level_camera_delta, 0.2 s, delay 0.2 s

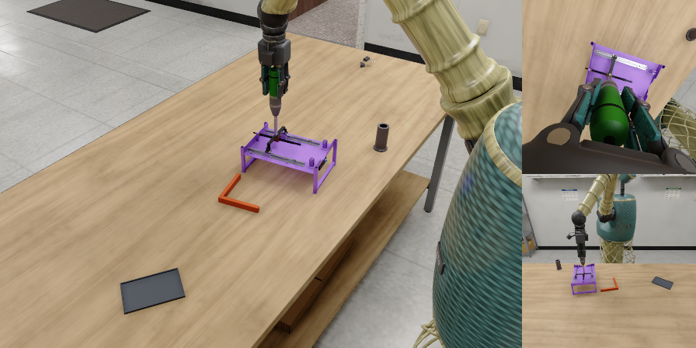R 23 660 1281, 1 100 3, 89 1 -46, 35. Base. Camera 946, -2 61 79, 100 3 0

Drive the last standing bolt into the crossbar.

R500503500500500501491
